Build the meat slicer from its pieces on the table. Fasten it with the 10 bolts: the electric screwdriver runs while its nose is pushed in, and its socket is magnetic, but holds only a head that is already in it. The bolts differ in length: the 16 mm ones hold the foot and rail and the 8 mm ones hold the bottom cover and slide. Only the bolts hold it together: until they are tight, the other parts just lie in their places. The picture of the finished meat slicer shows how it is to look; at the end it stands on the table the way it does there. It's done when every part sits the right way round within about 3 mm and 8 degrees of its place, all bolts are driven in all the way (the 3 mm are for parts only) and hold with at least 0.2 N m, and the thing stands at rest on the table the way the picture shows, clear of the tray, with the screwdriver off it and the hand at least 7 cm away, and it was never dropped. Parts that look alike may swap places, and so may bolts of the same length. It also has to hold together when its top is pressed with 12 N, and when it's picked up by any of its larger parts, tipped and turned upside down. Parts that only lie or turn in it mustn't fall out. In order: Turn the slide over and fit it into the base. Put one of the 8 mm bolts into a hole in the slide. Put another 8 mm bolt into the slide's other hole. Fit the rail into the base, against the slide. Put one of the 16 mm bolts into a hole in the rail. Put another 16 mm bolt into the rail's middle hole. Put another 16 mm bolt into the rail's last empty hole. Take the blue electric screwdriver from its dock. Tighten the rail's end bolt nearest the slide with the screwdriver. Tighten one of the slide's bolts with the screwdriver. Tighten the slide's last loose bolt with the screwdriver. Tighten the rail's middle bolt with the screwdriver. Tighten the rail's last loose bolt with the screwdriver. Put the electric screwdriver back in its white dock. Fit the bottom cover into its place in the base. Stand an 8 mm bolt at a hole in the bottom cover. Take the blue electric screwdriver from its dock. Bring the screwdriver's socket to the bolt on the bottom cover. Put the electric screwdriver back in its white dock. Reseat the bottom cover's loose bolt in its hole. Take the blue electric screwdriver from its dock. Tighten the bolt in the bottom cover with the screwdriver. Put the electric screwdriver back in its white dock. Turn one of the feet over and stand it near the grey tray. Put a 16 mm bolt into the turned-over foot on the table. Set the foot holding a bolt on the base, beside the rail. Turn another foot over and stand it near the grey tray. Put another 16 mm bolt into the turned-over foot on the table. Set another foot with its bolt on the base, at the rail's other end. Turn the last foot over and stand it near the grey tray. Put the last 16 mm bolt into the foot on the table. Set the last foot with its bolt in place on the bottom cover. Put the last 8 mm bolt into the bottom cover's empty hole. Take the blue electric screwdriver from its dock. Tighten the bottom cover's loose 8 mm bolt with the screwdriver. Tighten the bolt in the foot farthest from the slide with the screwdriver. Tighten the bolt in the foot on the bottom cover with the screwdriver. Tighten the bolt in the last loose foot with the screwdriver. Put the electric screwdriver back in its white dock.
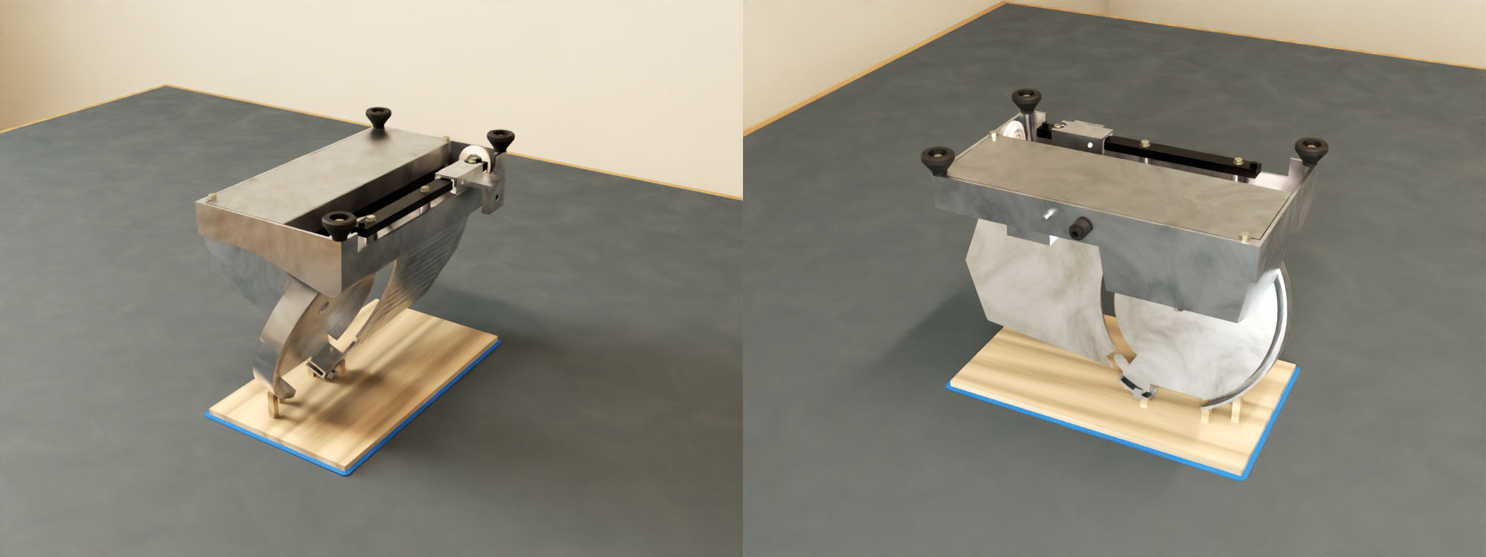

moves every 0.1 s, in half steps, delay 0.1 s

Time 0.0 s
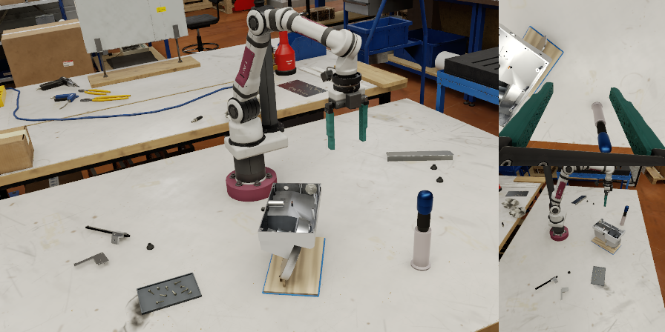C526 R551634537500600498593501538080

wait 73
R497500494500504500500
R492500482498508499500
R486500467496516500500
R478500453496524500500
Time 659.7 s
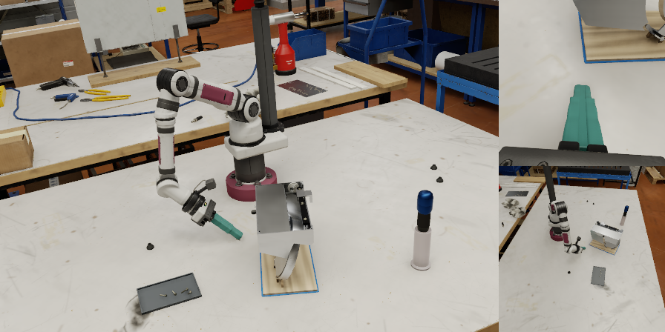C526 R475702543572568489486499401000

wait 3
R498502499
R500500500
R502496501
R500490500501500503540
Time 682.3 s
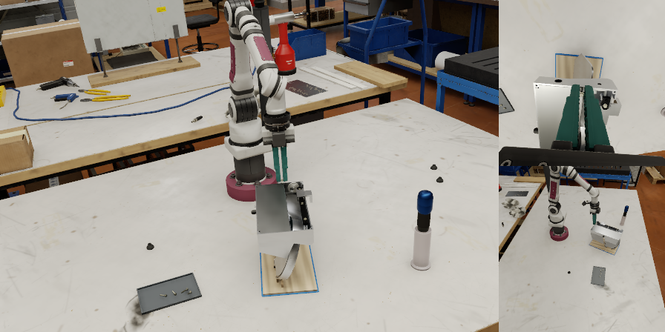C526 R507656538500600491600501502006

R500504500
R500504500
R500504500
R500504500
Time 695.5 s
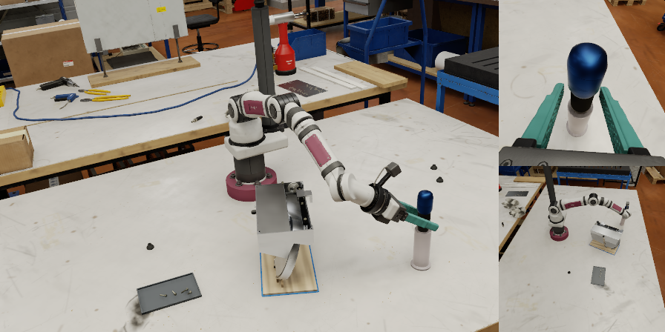C526 R592672500582555517521499402050

R500500500500500500460
R500500500500500500460
R500500500500500500460
R500500500500500500460
R500500500500500500469
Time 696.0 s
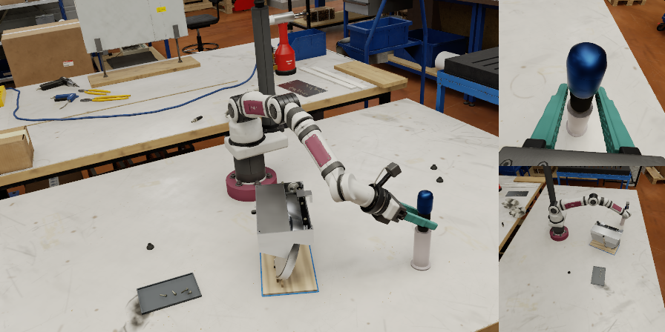C526 R592672500582555517521499402030

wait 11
R500496500
R500486500
R500470500
R500454500
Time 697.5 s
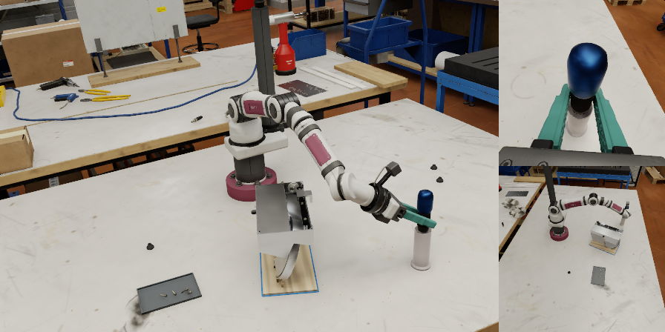C526 R592671500582555517521499402030

R500438500
R498428499
R500418500
R496418500
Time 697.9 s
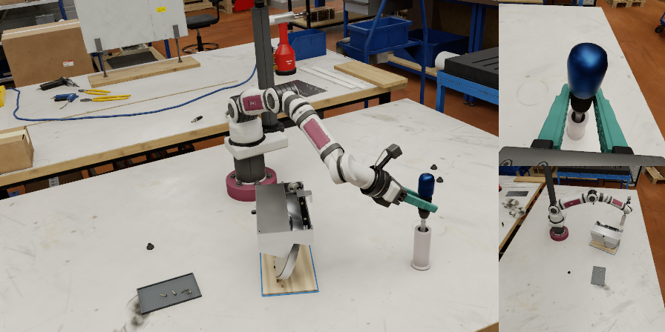C526 R592657499581556517521499402030

R485422498500502500500
R469430494500504500500
R449442490500504500500
R432450490500506500500
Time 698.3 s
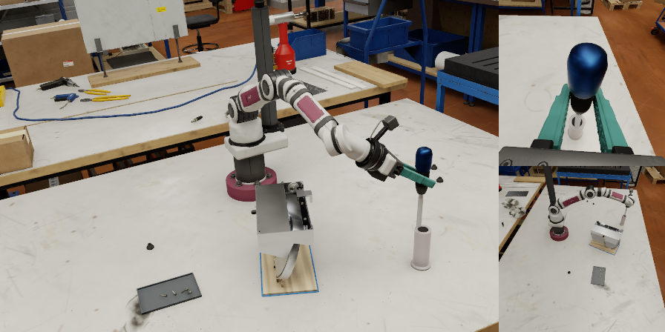C526 R587641499582556515519499402030

R417456493500508500500
R408460497501508503500
R406462501501508503500
R405464507501510503500
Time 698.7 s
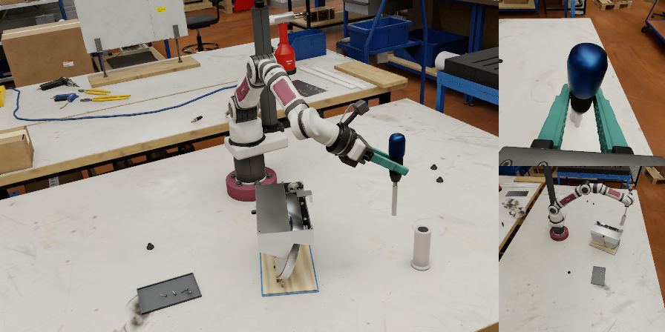C526 R569631497582556509512498401030

R407468515502510501500
R410468523502508501500
R409468532502508501500
R412470538502510501500
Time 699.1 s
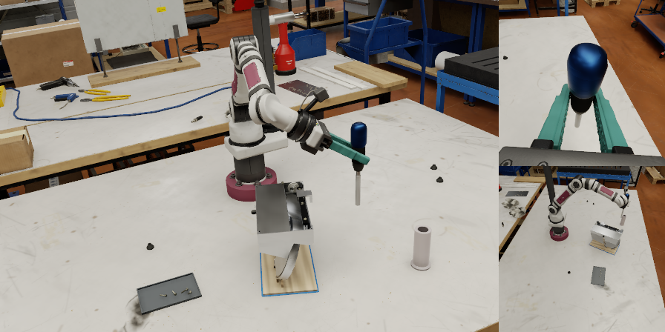C526 R549624501583556503504499400030

R416474545502510501500
R421476552502510501500
R424478559502510501500
R429482566502510501500
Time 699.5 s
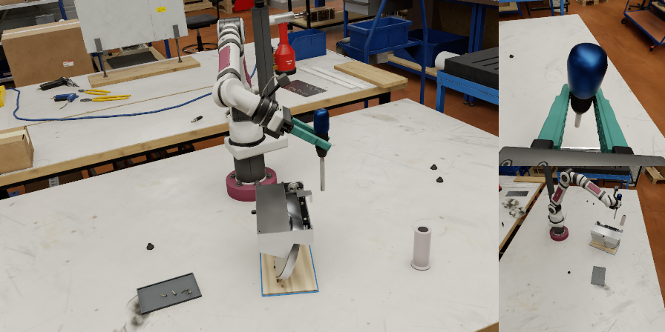C526 R533618509583556496496499400030

R434484573502510501500
R441490577503510499500
R450498578501510498500
R461506570501510498500
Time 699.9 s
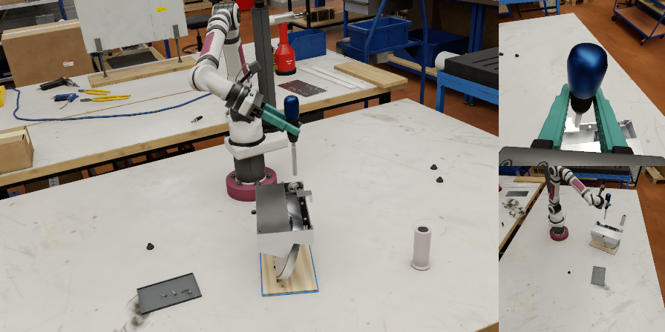C526 R517615526583555487485499401030

R474512554503508499500
R484516537
R492514518502500501500
R496512507
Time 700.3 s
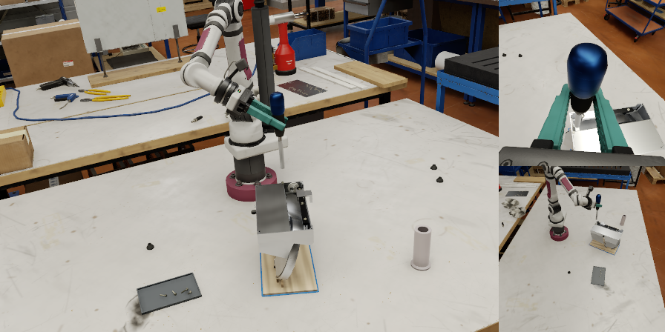C526 R512617537582554483480499402030

R499506502
hold
hold
hold
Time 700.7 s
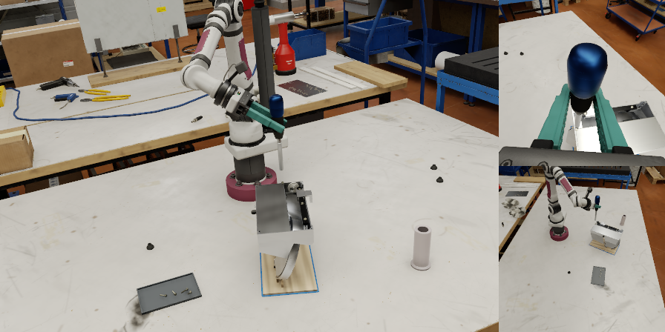C526 R512619537582555483480500402030

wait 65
R500500500
R500506500
R500512500
R500522500
R500530500
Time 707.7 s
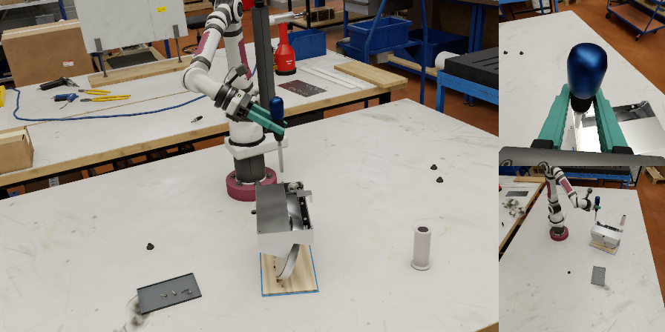C526 R512622537582554483480500402030

R499530502
R500524500
R500514500
R498506499
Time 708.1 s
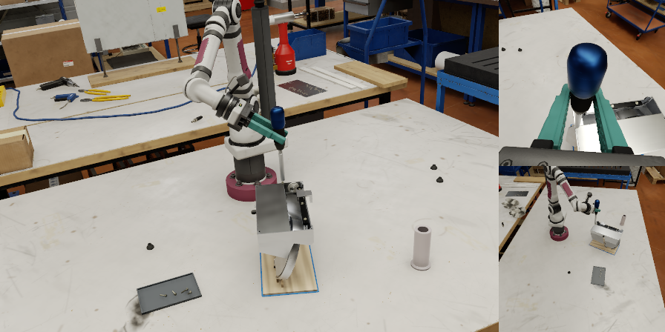C526 R512627537582554483480500402030

R498502499
hold
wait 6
R500500500
R500502500
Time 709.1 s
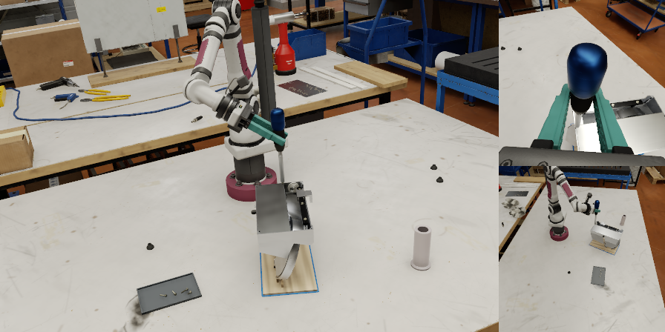C526 R512627537582555483480500402030

R499502502
R499502502
hold
hold
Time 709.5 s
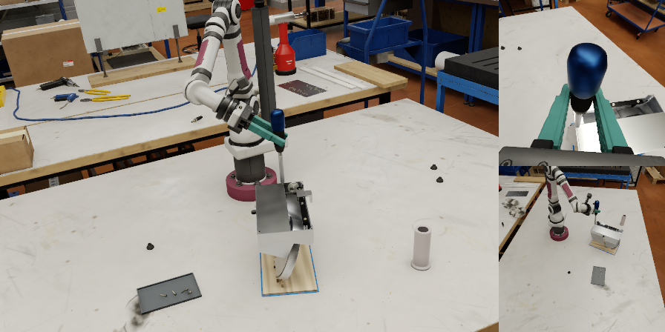C526 R512628537582555483480500402030

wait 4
R500500500
R500504500
hold
R500504500
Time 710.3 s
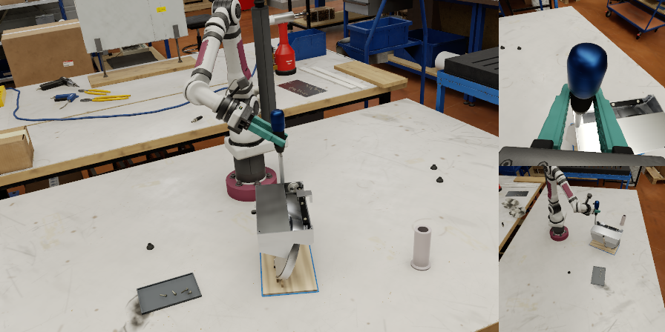C526 R512628537582555483480499402030

hold
hold
R500504500
hold
hold
R500506500
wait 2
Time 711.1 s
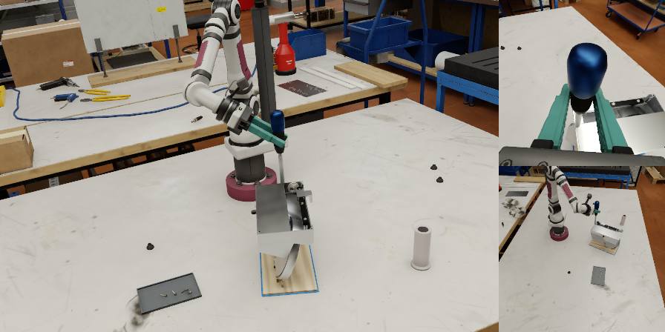C526 R512629537582554483480500402030

hold
hold
hold
hold
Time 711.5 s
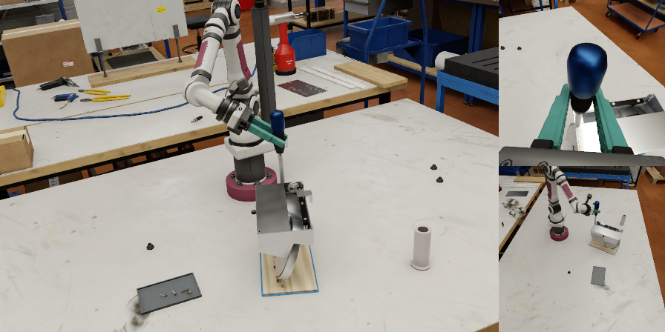C526 R512629537582554483480500402030

hold
hold
hold
hold
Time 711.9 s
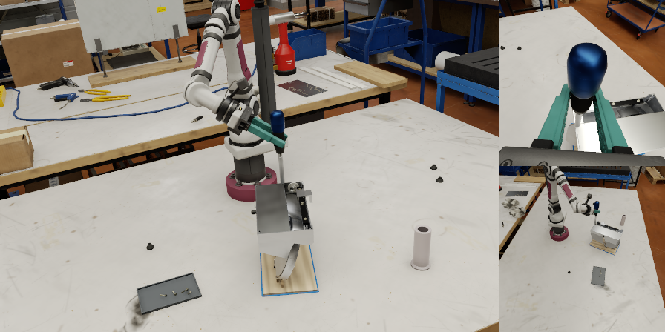C526 R512629537582554483480500402030

hold
hold
R500506500
hold
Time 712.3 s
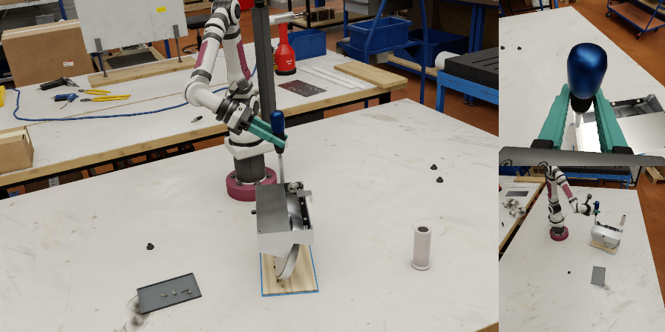C526 R512629537582554483480500402029

hold
hold
hold
hold
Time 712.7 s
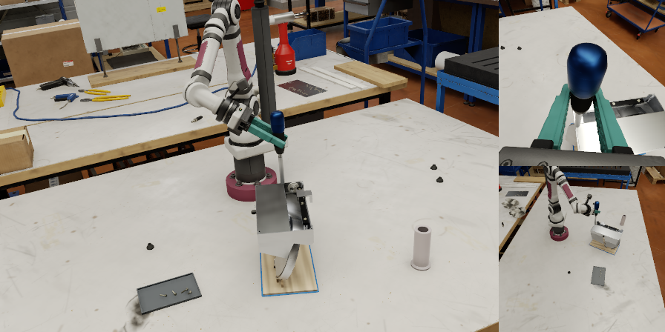C526 R512629537582554483480500402029

hold
hold
R502506501
hold
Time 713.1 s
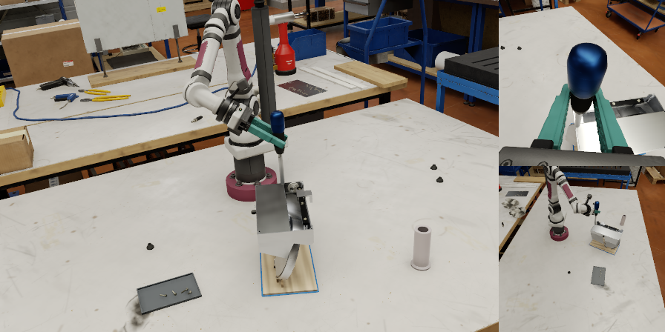C526 R512629537582554483480500402029

hold
R500504500
hold
hold
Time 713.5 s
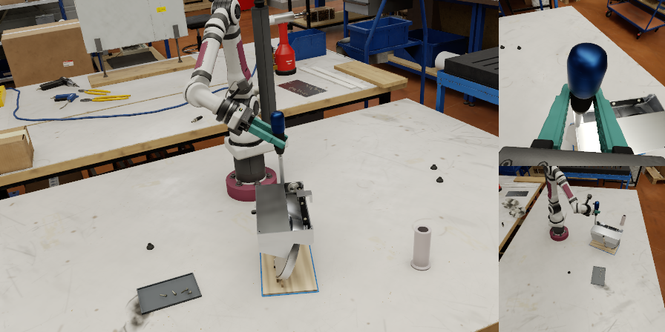C526 R512629537582554483480500402029

hold
hold
R500506500
hold
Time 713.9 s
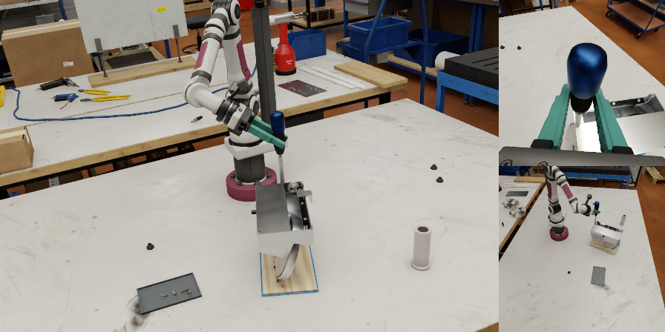C526 R512629537582554483480500402029

hold
hold
hold
hold
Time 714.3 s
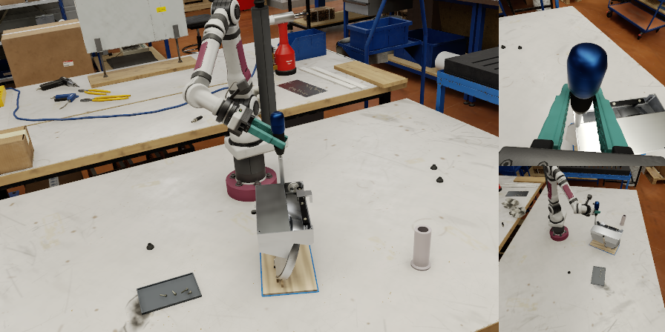C526 R512630537582554483480500402029

hold
R502506501
hold
hold
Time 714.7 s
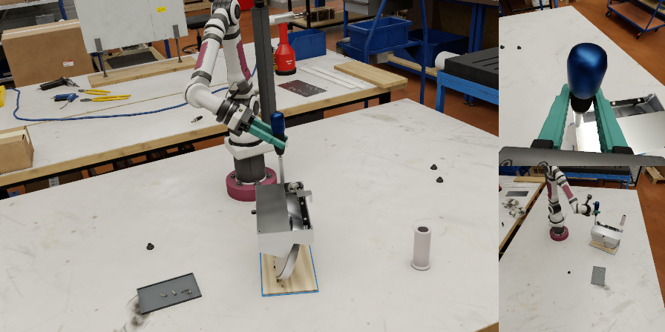C526 R512630537582555483480500402029

hold
hold
hold
hold
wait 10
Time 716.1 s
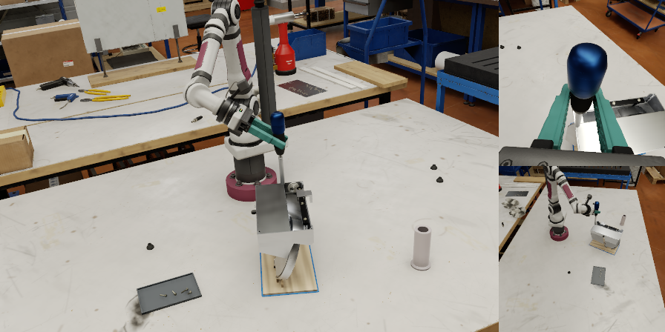C526 R512630537582555483480500402029

R500504500
R500500500
R500496500
R503488499
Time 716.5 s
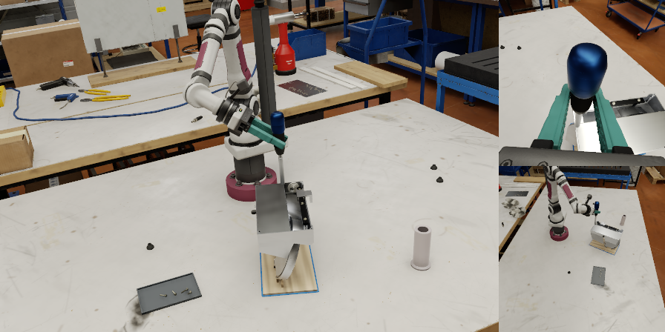C526 R512629537582554483480500402029

R503478495499500502500
R506464481496500503500
R515462465495498502500
R525464447492496502500
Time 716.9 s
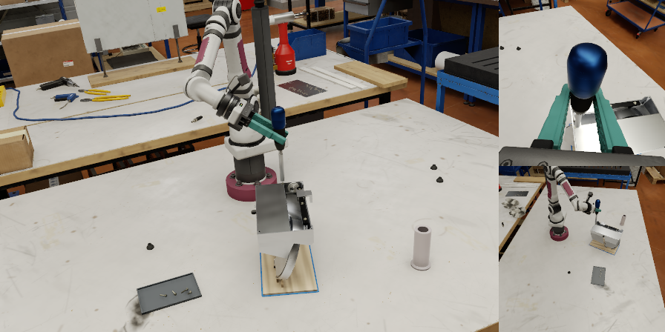C526 R513625535581556483480499402029

R535470433489496503500
R546480425489496503500
R556488424492496502500
R565496428
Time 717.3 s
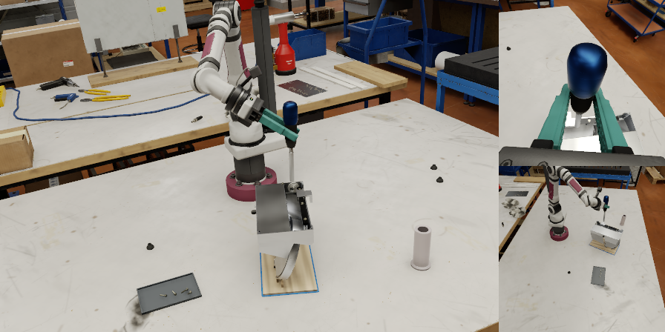C526 R522619520580558483485492401029

R573504435496498498500
R580510442499498497500
R584514451501498498500
R589518458502498496500
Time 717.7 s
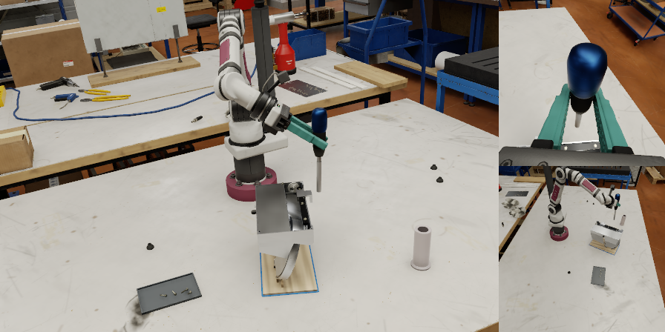C526 R538620506580558486488492401029

R592522466502498496500
R594524474504498497500
R596528480504498497500
R597528483503498495500
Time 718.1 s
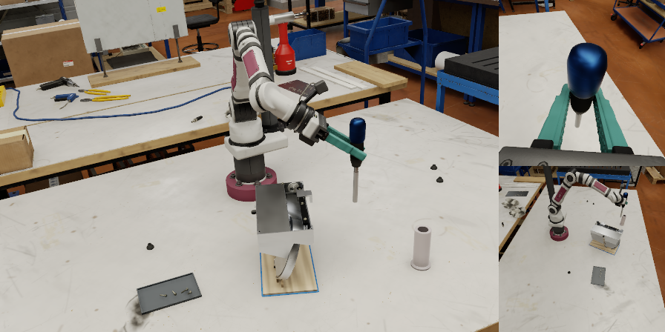C526 R559626500581558490491495401029

R595528489503500495500
R597526494502500496500
R592526498502498496500
R581530502502498496500
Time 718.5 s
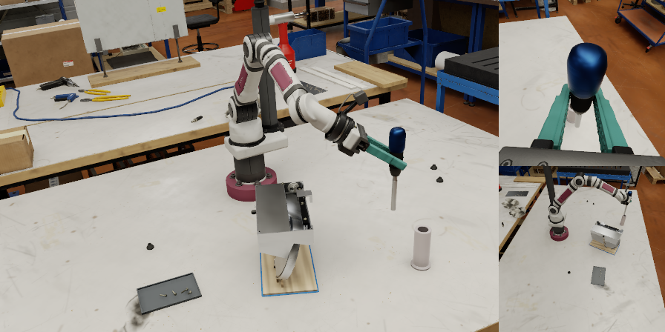C526 R580632498582556493493498400029

R565534502502500496500
R542536503
R521536503
R509528500
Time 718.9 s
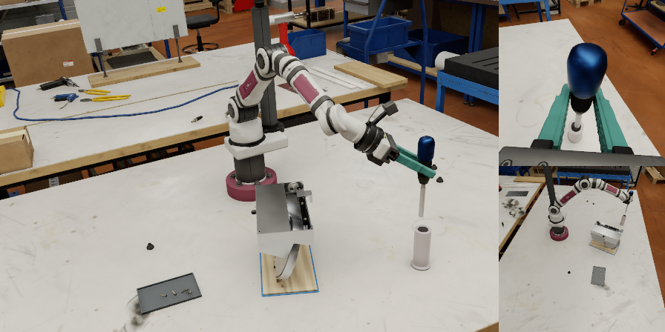C526 R592639498583555494493499400029

R503518499
hold
hold
hold
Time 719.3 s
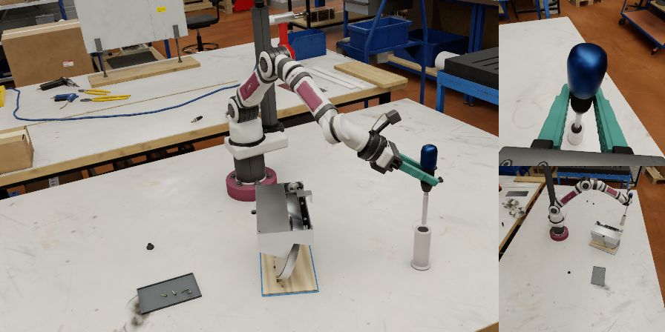C526 R593643498583555494493499400029

hold
R500500500
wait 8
R499502502
R499508502
R499512502
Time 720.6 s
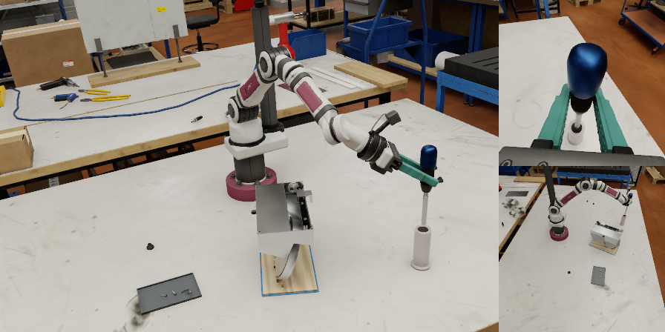C526 R593644498583555493493499400029

R499520502
R500530500
R500542500
R498552499
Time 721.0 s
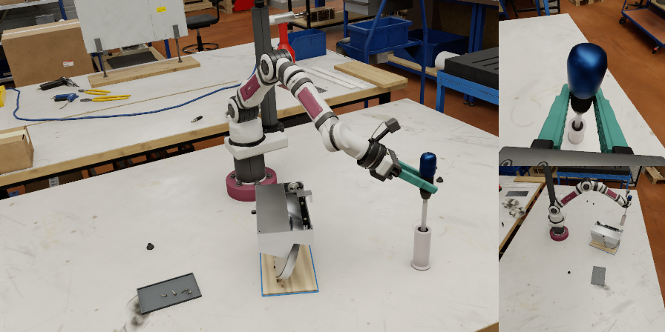C526 R593650499583555494493499400029

R498558499
R500560500
R500558500
R498552499
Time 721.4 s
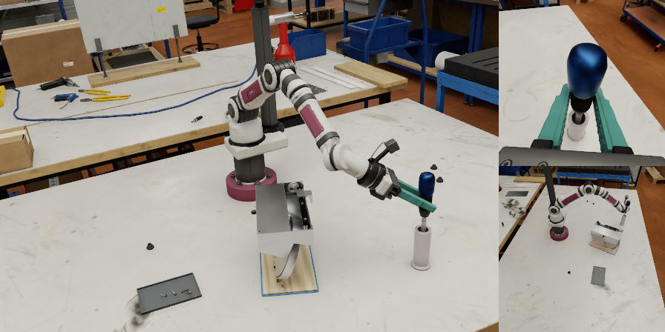C526 R593663499583555494493499400029

R498542499
R500530500
R499522502
R499514502
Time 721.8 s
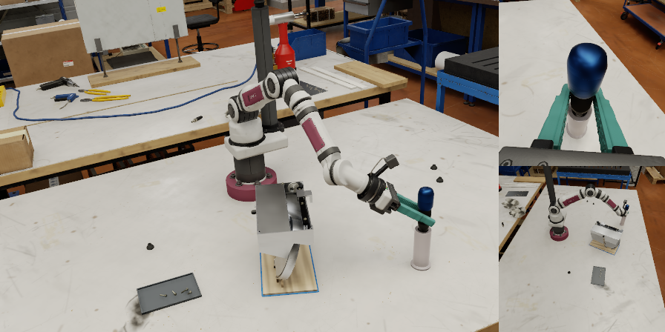C526 R593670498583555494493499400029

R500510500
hold
R502502501
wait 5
R502502501500500500521
hold
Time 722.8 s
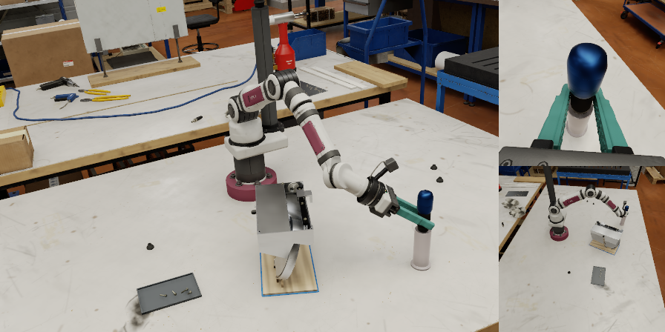C526 R593672499583555493493499400029

hold
hold
hold
hold
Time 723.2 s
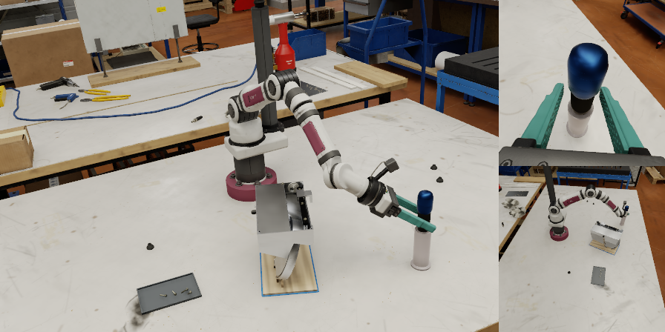C526 R593672499583555493493499400050

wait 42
R498500499
R493496501
R487492502
R480486503
R471480502
